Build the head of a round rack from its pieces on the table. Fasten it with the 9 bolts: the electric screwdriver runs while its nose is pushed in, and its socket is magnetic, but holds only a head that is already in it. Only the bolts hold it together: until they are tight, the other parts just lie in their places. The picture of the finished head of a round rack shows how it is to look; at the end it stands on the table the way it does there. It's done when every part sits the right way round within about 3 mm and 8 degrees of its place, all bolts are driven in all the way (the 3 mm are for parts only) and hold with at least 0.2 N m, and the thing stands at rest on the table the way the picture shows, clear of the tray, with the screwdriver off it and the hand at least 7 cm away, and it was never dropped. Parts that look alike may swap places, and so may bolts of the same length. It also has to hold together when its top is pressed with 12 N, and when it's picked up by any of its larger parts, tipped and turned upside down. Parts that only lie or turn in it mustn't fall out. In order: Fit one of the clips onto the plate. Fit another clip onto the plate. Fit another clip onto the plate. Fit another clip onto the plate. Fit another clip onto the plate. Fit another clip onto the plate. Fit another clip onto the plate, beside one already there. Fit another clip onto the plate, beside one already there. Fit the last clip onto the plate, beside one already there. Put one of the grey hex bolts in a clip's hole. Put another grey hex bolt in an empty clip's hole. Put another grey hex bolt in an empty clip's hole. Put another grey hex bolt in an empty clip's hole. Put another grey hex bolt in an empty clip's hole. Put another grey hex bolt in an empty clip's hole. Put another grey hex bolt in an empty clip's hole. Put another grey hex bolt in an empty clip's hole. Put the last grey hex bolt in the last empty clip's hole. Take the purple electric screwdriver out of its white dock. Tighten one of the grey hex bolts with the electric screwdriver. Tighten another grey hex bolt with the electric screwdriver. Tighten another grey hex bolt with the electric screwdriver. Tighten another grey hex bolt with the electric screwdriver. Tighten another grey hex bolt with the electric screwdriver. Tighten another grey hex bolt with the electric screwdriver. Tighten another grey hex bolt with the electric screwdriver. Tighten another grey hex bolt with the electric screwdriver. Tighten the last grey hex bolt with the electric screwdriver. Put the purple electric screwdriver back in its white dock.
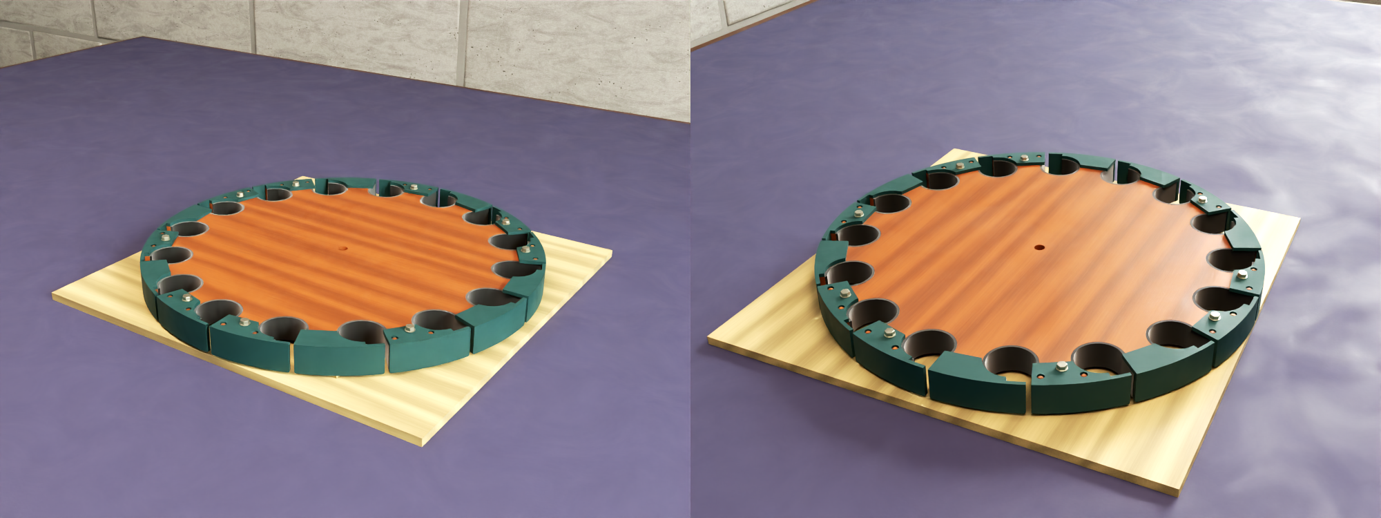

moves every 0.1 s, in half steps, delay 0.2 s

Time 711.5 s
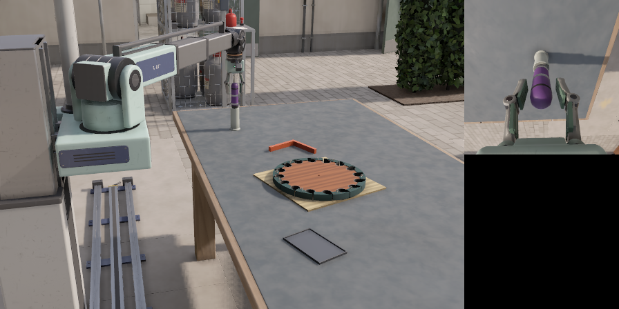C521 R503639790500600501402500480048e492582768

R500508500500500500460
hold
hold
hold
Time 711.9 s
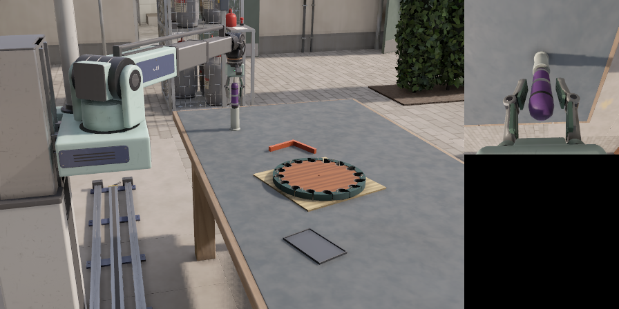C521 R503642790500600501402500480048e492584768

hold
R500500500500500500490
R500500500500500500490
R500500500500500500490
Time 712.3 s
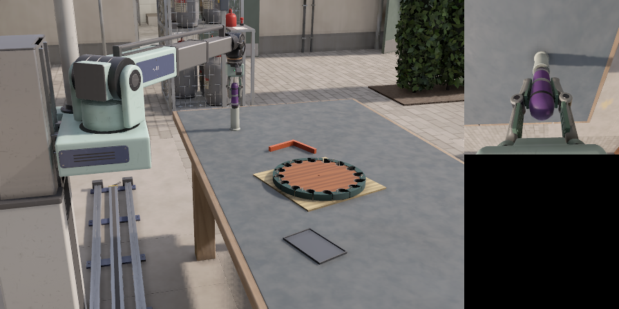C521 R503641790500600501402500480031e492584768

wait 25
R500486500
R498462501
R498430501
R500400500
R503380496
R502366492
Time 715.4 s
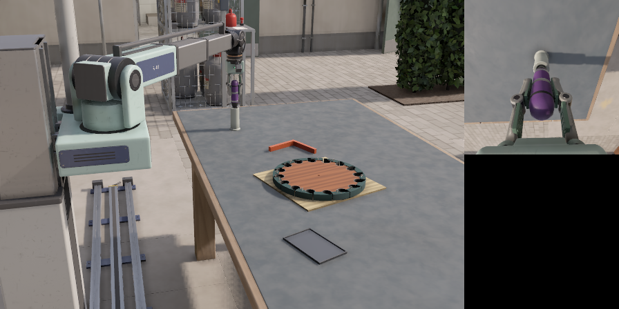C521 R503635790500600501402500480031e492576768

R511376466
R526402431
R542436397
R553464380
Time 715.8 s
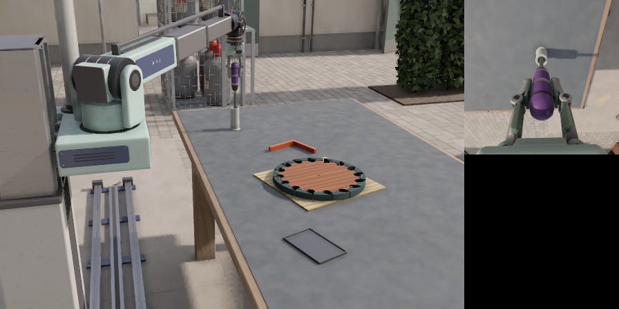C521 R504615788500600501402500480031e493558764

R556482373
R558492372
R557494371
R553494373
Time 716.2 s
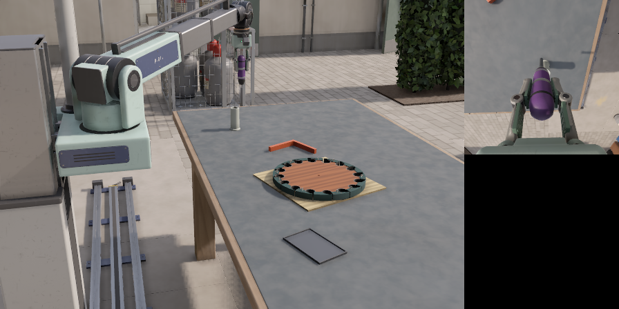C521 R512608768500600501402500480031e500554744

R552496371
R552500371
R554508370
R555514372
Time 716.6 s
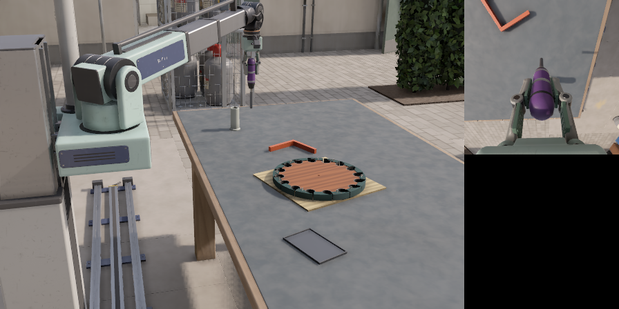C521 R521608747500600501402500480031e507554724

R554518370
R555518367
R553520368
R555526372
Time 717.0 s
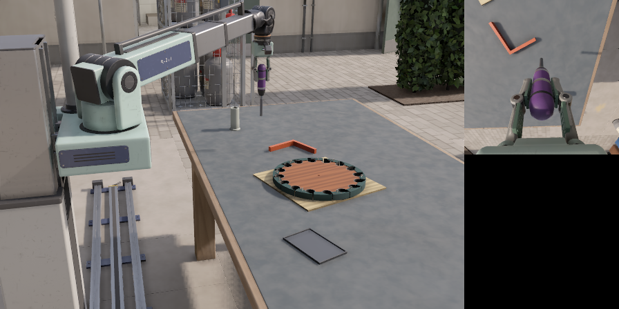C521 R530610726500600501402500480031e514557704

R554528374
R554528374
R553532373
R552540371
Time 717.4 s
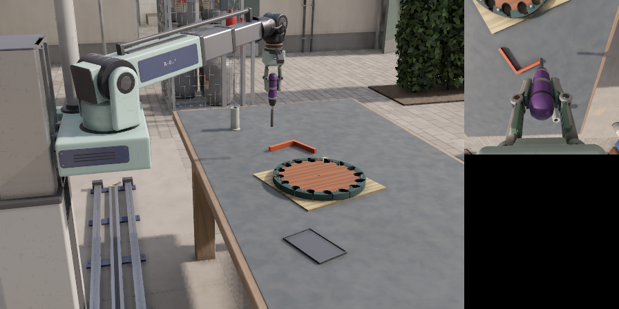C521 R539615704500600501402500480031e521561685

R550550379
R547556390
R536558416
R522558445
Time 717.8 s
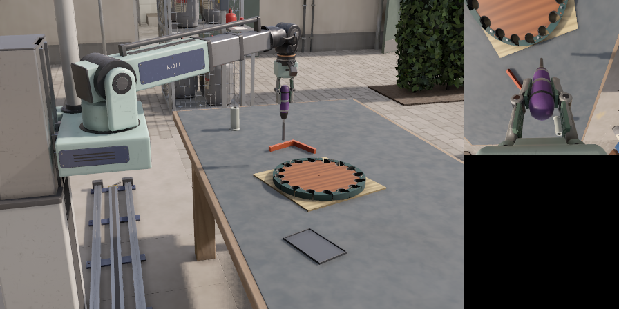C521 R548622684500600501402500480031e527568667

R510542472
R502524487
R501508497
hold
